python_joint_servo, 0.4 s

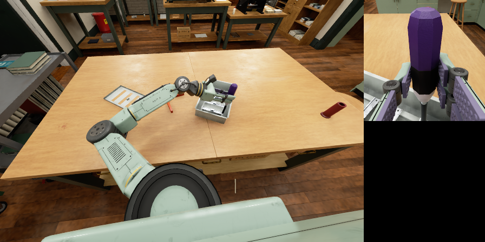R joints -48 74 86 113 -128 -41 -127, 647 -303 909, -10 -95 -28, -99 11 0, 30. Torso joints 604. Base. Head -8 54. Camera 229 -10 1324, 58 -8 -81, -14 -99 0
arm.servo_j([-0.841, 1.295, 1.506, 1.980, -2.240, -0.721, -2.210])
arm.gripper.move(0.030)
torso.move(0.604)
base.move(0.000, 0.000, 0.000)
head.move(-0.138, 0.942)

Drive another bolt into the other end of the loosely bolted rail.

arm.servo_j([-0.843, 1.286, 1.512, 1.979, -2.236, -0.721, -2.202])
arm.gripper.move(0.000)
